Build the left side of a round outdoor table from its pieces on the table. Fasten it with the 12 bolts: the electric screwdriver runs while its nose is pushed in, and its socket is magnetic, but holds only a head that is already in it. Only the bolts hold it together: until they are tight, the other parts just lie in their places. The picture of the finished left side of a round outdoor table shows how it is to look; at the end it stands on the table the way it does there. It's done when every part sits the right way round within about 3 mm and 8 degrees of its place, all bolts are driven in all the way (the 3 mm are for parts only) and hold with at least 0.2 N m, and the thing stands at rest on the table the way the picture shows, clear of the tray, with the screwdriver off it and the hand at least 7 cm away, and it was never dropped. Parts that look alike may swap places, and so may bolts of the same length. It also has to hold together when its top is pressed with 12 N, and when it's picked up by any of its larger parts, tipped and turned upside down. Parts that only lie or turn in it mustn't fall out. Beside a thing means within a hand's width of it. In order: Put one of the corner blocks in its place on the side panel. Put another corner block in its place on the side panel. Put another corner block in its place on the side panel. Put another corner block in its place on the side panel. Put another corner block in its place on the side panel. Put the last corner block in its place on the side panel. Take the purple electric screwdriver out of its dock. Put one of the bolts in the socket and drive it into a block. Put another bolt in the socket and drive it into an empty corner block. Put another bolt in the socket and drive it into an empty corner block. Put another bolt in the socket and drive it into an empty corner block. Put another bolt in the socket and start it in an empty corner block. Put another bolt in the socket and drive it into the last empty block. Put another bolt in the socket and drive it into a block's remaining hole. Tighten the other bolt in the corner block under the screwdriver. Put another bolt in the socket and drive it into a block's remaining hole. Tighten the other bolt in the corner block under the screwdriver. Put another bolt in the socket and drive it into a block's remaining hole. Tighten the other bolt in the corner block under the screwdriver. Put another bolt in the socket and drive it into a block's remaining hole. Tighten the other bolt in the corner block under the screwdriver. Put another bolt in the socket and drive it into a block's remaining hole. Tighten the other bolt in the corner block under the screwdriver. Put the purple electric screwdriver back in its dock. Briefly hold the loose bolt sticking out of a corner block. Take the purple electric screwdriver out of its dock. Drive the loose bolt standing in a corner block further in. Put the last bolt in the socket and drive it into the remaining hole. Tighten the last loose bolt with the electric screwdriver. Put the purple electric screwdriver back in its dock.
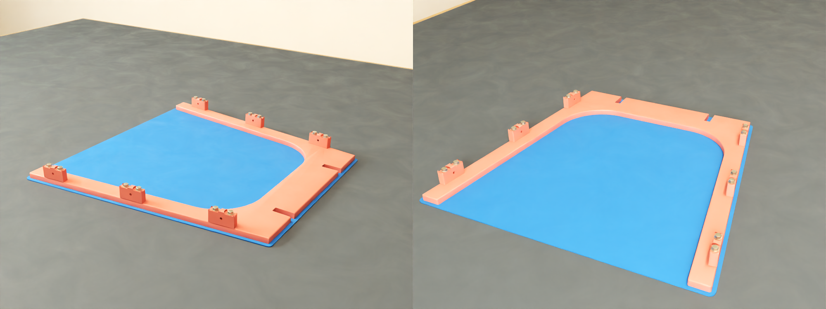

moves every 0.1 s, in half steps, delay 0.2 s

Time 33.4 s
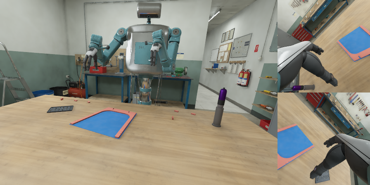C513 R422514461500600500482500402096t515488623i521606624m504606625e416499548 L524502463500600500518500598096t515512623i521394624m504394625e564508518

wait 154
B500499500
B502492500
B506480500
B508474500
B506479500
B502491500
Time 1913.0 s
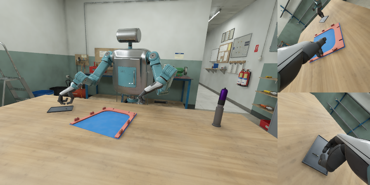C513 R374580459501600492404499473000t518537606i519558608m507543574e395546543 L516561431497600498600503506000t564404580i523420604m505416611e549549490

L450508505512528523500e507478477
L453508503512524521500e502482479
L460508504509522516500e497484479
L470506502508516512500
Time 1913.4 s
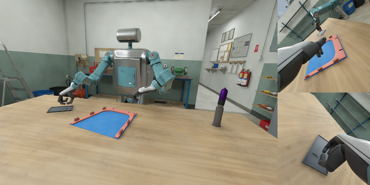C513 R374580459501600492404499473000t518537606i519558608m507543574e395546543 L505562433483598510597518487000t564404580i523420604m505416611e551545485

L480504500506510508500e495490489
L489502500
hold
hold
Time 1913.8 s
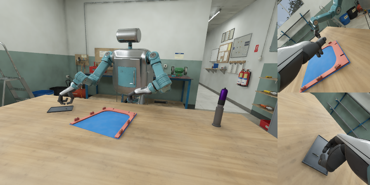C513 R374580459501600491404499473000t518537606i519558608m507543574e395546542 L500563433478596515595525479000t564404580i523420604m505416611e550542482

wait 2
Li500500501
Lt504504503i500498504m500502500
Lt513528518i498492514m499509497
Lt502559536i495483518m500529484
Lt470585541i494479514m501535473
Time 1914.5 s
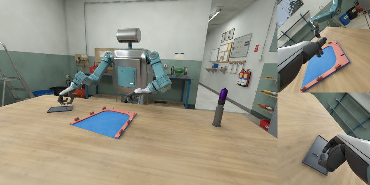C513 R374580459501600492404499473000t518537606i519558608m507543574e395546542 L500563433478596515595525479000t569411585i523417610m505419610e550543482

Lt442583526i494488506m501527472
Lt453554510
Lt470527498i498498499m501504492
Lt489510497m501502494
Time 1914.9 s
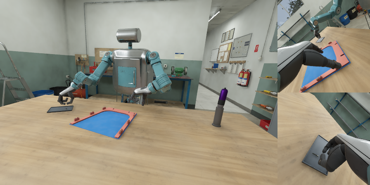C513 R374580459501600492404499473000t518537606i519558608m507543574e395546543 L500563433478596515595525479062t527502626i516397625m506454581e550543483

Lt493504498m500502495
hold
L498504501t498492501i500511502m500501499
L496514502t500486501i500517499e506500504
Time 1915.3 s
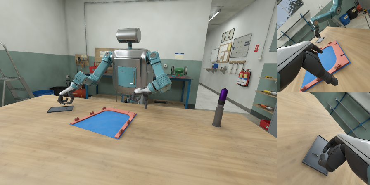C513 R374580459501600492404499473000t518537606i519558608m507543574e395546543 L500563433478596515595525479071t515512623i515395623m506456574e550543482

L495522502t500484499i500517496
L497524503t500486492i500513488e511502506
L495524504t500486484i501512484
L497524503t500490485i501510488
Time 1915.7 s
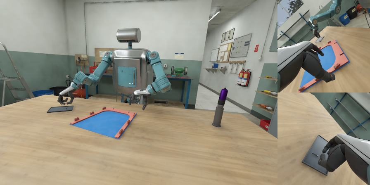C513 R374580459501600492404499473000t518537606i519558608m507543574e395546543 L499567434478596515595525479043t515494622i515415619m506456574e551543483

L495520504t501490490i502510494
Lt501489496i501509499
L500504500t501490498i501512500
Lt501490499i500505500
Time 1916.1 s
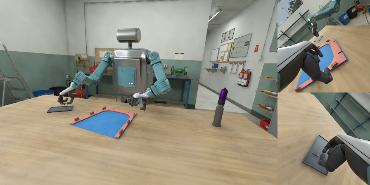C513 R374580459501600492404499473000t518537606i519558608m507543574e395546543 L498571435478596515595525479023t516481607i517429608m506456574e551544485

L500500500t501493500i501505500
Lt501495500i501504500
Lt500499500i500502499
Lt500499498i501507497m500500498
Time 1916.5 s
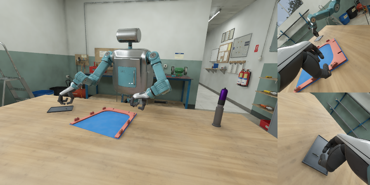C513 R374580459501600492404499473000t518537606i519558608m507543574e395546543 L498571434478596515595525479009t517470607i518436608m506456574e551544485

Lt501491495i502513494m500500497
Lt501487494i503515493m500500497
Li501508496m500500497
Lt500505503i498490505m500500502
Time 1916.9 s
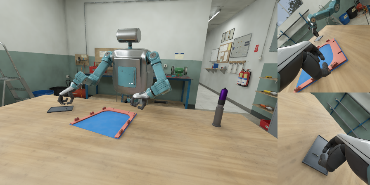C513 R374580459501600492404499473000t518537606i519558608m507543574e395546543 L498571434478596515595525479000t518463603i520448603m506457572e551544485

Lt500506504
Lm500500502
Lm500500502
hold
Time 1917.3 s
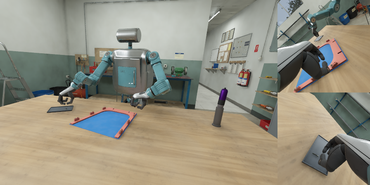C513 R374580459501600492404499473000t518537606i519558608m507543574e395546543 L498571434478596515595525479003t518466606i518439607m506457573e551544485

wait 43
L498504501
L496512502
L495520502498502501500
L495524502
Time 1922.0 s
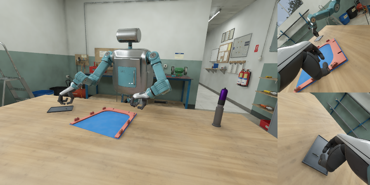C513 R374580459501600492404499473000t518537606i519558608m507543574e395546543 L498572435478596515595525479004t518467606i518439608m506457574e551544485

L495522502500502500500
L496516502
hold
hold
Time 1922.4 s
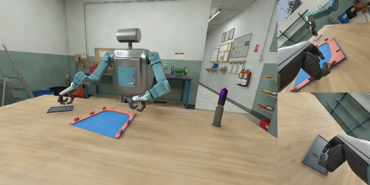C513 R374580459501600492404499473000t518537606i519558608m507543574e395546543 L497576435478596515594525478004t518467606i518439608m506457574e550545485

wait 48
L500502500t499497500i500503500
L499504503t499495500i500505500
L499508503t500496500
L498510501i500505500
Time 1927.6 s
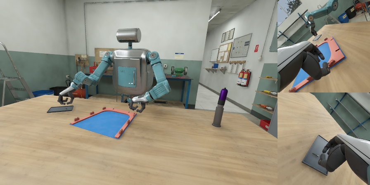C513 R374580459501600492404499473000t518537606i519558608m507543574e395546543 L497577435478596515594525478001t517465606i518441608m507457574e550545486

L497510499i500505500
L498508501t500499500i501505500
L498508501t500498500i501504499
Lt500497500
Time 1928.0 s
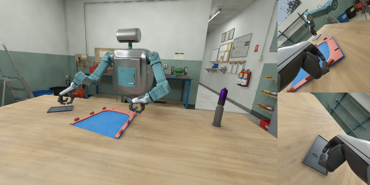C513 R374580459501600492404499473000t518537606i519558608m507543574e395546543 L496579435478596515594525478000t518462606i519446608m507457574e549546486

Lt500496500i500501500
Lt500496500i500501500
Lt500499499i500502499
Lt501493495i502508495m500500498
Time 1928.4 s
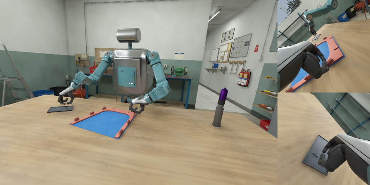C513 R374580459501600492404499473000t518537606i519558608m507543574e395546543 L496580435478596515594525478000t518460607i519448608m507457574e549546486

Lt502487491i503514491m500500497
Lt503483489i503517488m500500497
Li501515489m500500497
Lt504483489m500500497
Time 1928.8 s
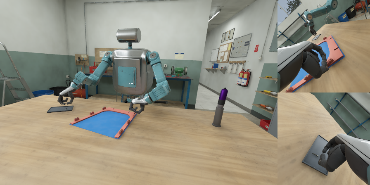C513 R374580459501600492404499473000t518537606i519558608m507543574e395546543 L496580435478596515594525478000t517459605i520450607m507457572e549546486

Lm500500497
L498502501m500500497
L498504501m500500497
Lm500500497
L500504500m500500497
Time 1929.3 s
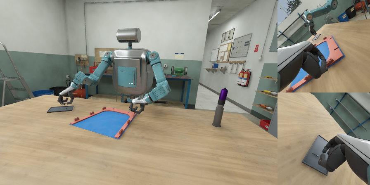C513 R374580459501600492404499473000t518537606i519558608m507543574e395546543 L496580436478596515594525478000t516459605i519450607m507456568e549546486

L500504500m500500497
L498504501m500499498
L498504501m500499498
L498504501m500499499
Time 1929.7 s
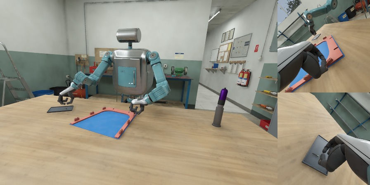C513 R374580459501600492404499473000t518537606i519558608m507543574e395546543 L496581436478596515594525478000t516459605i519450607m507456564e549546486

L500500500
hold
hold
hold
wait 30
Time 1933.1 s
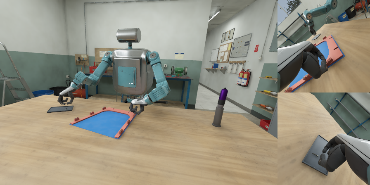C513 R374580459501600492404499473000t518537606i519558608m507543574e395546543 L496581436478596515594525478000t516459605i519450607m507455563e549546486

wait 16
L503500501t504486491i503512490m500500501
L504500500t503496496i501502496m500502504
L504498500t502505501i499492500m500503507
Lt501508502i498490501m500501506
Lt501507502m499500506
Li499496501m500500502
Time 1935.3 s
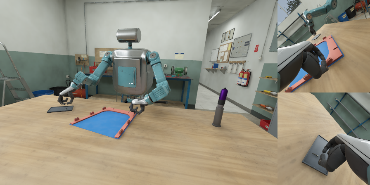C513 R374580459501600492404499473000t518537606i519558608m507543574e395546543 L497581436478596515594525478000t518462606i519444607m507458569e550546486

L498502501t500502500i500499500m500500502
L498504501m500500502
L498506501
L500506500m500499502
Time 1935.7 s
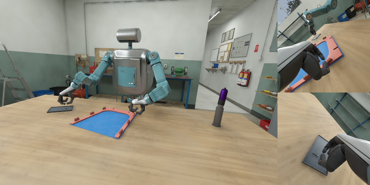C513 R374580459501600492404499473000t518537606i519558608m507543574e395546543 L496581436478596515594525478002t518466606i518440608m507457572e549546486

hold
Lm500499501
hold
hold
hold
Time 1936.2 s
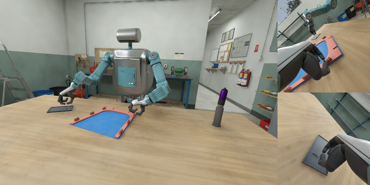C513 R374580459501600492404499473000t518537606i519558608m507543574e395546543 L496582436478596515594525478003t518467606i518440608m506457574e549546487

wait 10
Lt500496500i500504500
Lt500495500i500505500
Li501505500
Li500501500
L500500500500502500500i500500499
Lt500499500
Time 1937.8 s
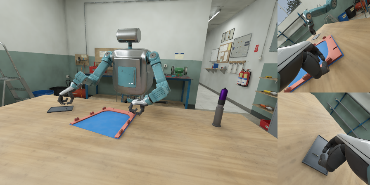C513 R374580459501600491404499473000t518537606i519558608m507543574e395546543 L496582436478596515594525478000t518462606i519443609m506457574e549546486

Lt500497500
Lt500496500
Lt500496500
Lt500500499i500502499
L500500500t501497496i501505497m500500497
Lt501494495i502508496
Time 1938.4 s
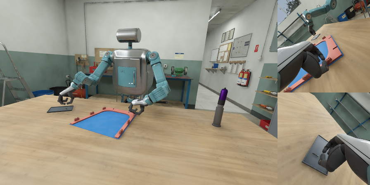C513 R374580459501600492404499473000t518537606i519558608m507543574e395546543 L496582436478596515594525477000t518460606i518443608m506456574e549546486

Lt501493495m500500497
Li501508496m500500497
Lt501493496m500500497
Lm500500497
Lm500500497
Lm500500497
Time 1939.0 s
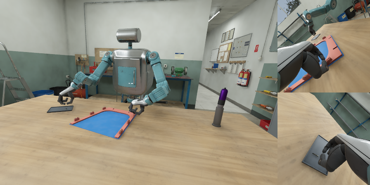C513 R374580459501600492404499473000t518537606i519558608m507543574e395546543 L496582436478596515594525477000t518460606i518443608m507456568e549546486

Lm500500497
Lm500500497
hold
Lm500499498
hold
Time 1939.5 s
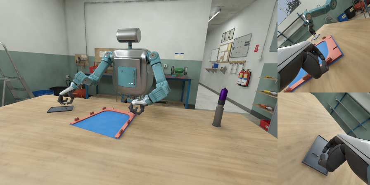C513 R374580459501600492404499473000t518537606i519558608m507543574e395546543 L496582436478596515594525477000t518460606i518443608m507456564e549546486

Lm500499499
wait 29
Li502508495
hold
hold
hold
hold
hold
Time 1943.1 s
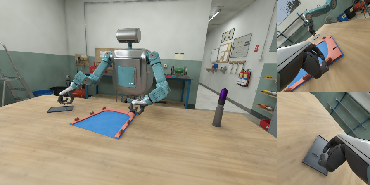C513 R374580459501600492404499473000t518537606i519558608m507543574e395546543 L496582436478596515594525477000t518460606i519443607m507455563e549546486

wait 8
Lt503489493i502512492
Lt503484490i503516489
hold
hold
hold
Li504517489
hold
hold
hold
hold
hold
hold
Lt503483489
L501502502500498500500
L503502501502492499500
L503502501504486498500
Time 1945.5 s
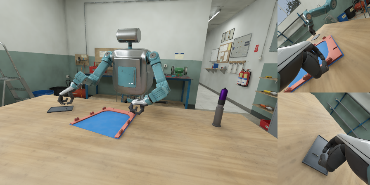C513 R374580459501600492404499473000t518537606i519558608m507543574e395546543 L496582436478596515594525477000t518460606i519444608m507455563e549546486

L503502501504482498500
L503500501504482498500
L501500502504484498500t503484489
L501500502504484498500
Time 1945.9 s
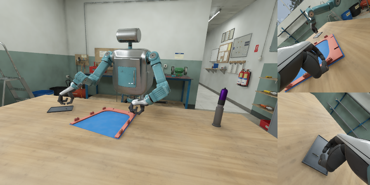C513 R374580459501600492404499473000t518537606i519558608m507543574e395546543 L496582436477596515596524488000t518459606i518443608m507455563e551548489

L501500502504482498500
L501500502505482496500
L501500502505484496500
L501500502504484498500
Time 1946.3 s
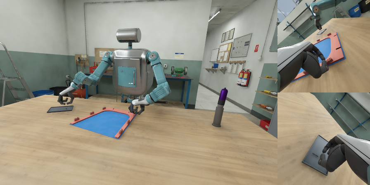C513 R374580459501600492404499473000t518537606i519558608m507543574e395546543 L496582436477596515597523500000t517459606i518443608m507455563e552550492

L501500502504482498500
L501500502504484498500
hold
Li504517488
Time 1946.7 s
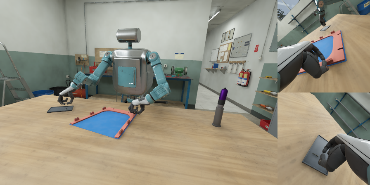C513 R374580459501600492404499473000t518537606i519558608m507543574e395546543 L496582436478596515597521513000t517459606i518443608m507455563e553552495

hold
hold
hold
hold
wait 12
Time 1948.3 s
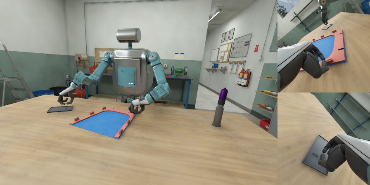C513 R374580459501600492404499473000t518537606i519558608m507543574e395546543 L496582436477596515597520515000t517459606i518443608m507455563e553552495

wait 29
Lt503485490i503515490
Lt502493496i502507496
Lt500501500i499500500
Li500499500
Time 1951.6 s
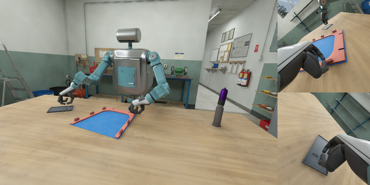C513 R374580459501600492404499473000t518537606i519558608m507543574e395546543 L496582436477596515597520515000t518459606i519443608m507455563e553552495

Lt500502500i499498500
Lt500503500i500497500
Lt500506500i499496500m500501502
Li500498500m500501505
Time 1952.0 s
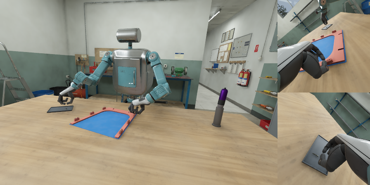C513 R374580459501600492404499473000t518537606i519558608m507543574e395546543 L497582436477596515597520515000t517461606i518441608m507455563e553552495

Lt500504500m500502507
Lm500501507
Lm500500506
hold
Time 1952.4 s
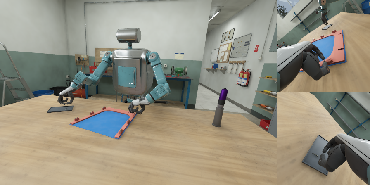C513 R374580459501600492404499473000t518537606i519558608m507543574e395546543 L497582436477596515597520515003t517466606i518439608m507457570e553552495

L502498499
L504492498500502500500m500500501
L504486498498506501500
L504484498496514502500
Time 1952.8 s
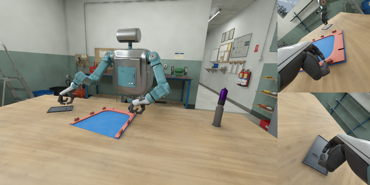C513 R374580459501600492404499473000t518537606i519558608m507543574e395546543 L497581436477596515597521514003t517467606i518439608m507457573e554551495

L504482498495522502500
L503480497495528504500
L503480497493532505500
L503482497492534506500
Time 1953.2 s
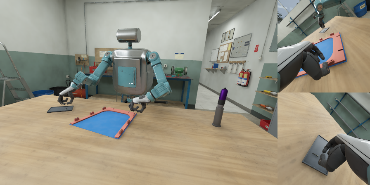C513 R374580459501600492404499473000t518537606i519558608m507543574e395546543 L498577435478596515597523499003t517467606i518439608m507457574e553548490

L504482498492536506500
L504484498493534505500
L504486498495528502500
L502488499495520502500
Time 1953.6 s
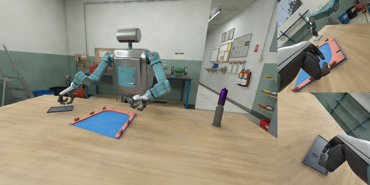C513 R374580459501600492404499473000t518537606i519558608m507543574e395546543 L498573435477596515593526473003t517467606i518439608m507457574e551543484

L502492499496514502500
L500498500498508501500
L500500500
hold
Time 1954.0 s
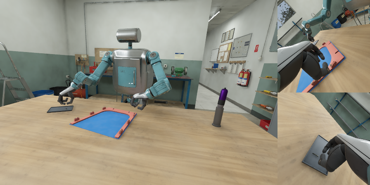C513 R374580459501600492404499473000t518537606i519558608m507543574e395546543 L499572435478596515588526461003t517467606i518439608m507457574e549541481

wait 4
Li499499501
Lt501506507i498493508
Lt500520516i496477516
Lt500535517i497463514
Lt499535510i499465506
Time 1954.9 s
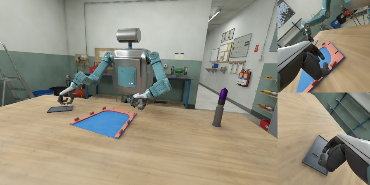C513 R374580459501600492404499473000t518537606i519558608m507543574e395546543 L499572435478596515588526461015t518473614i516430618m507457574e549541481

Lt499526502i501480500
Lt498514499i501491499
hold
hold
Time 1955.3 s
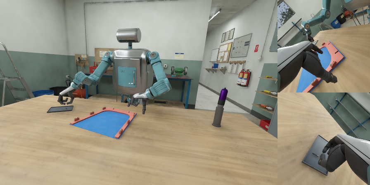C513 R374580459501600492404499473000t518537606i519558608m507543574e395546543 L499572435478596515588526461069t516510624i515396624m507457574e549541481

hold
Lt500494502i500504501
L498506501t500489502i500509501
L496512502t500486501i500512500
L496516502i500507499
